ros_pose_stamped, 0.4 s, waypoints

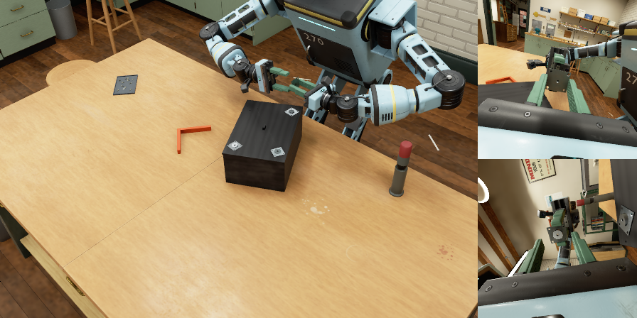R 435 81 249, -1 99 17, 0 17 -99, 50. L 434 128 252, 0 -100 0, -100 0 -1, 36. Base. Camera 1552 1035 1210, -50 -55 -67, -70 71 -6
right_pose: {position: {x: 0.4353, y: 0.0808, z: 0.2489}, orientation: {x: -0.644, y: -0.005, z: 0.004, w: 0.765}}
right_gripper: {position: 0.0501}
left_pose: {position: {x: 0.4335, y: 0.1282, z: 0.2521}, orientation: {x: 0.498, y: -0.502, z: 0.500, w: 0.499}}
left_gripper: {position: 0.0359}
base: {forward: 0.0000, left: 0.0000, turn_left: 0.000}

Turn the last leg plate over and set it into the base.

right_pose: {position: {x: 0.4345, y: 0.1105, z: 0.2531}, orientation: {x: -0.644, y: -0.016, z: 0.010, w: 0.764}}
left_pose: {position: {x: 0.4335, y: 0.1284, z: 0.2521}, orientation: {x: 0.498, y: -0.502, z: 0.500, w: 0.499}}
left_gripper: {position: 0.0260}
